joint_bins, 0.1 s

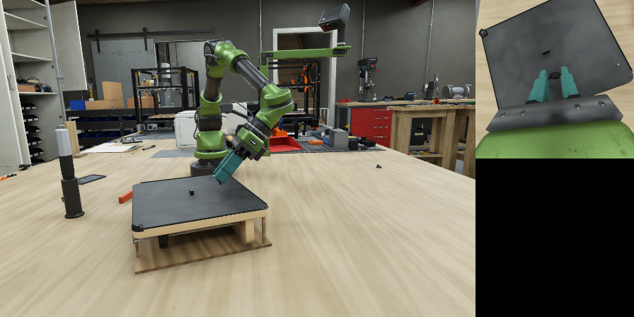R joints -16 41 17 84 -79 96 -78, 461 82 121, 10 -65 -75, -99 -16 0, 27. Camera 1141 149 301, -98 -4 -20, -3 100 -3

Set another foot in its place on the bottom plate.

115 137 117 123 115 142 125 65
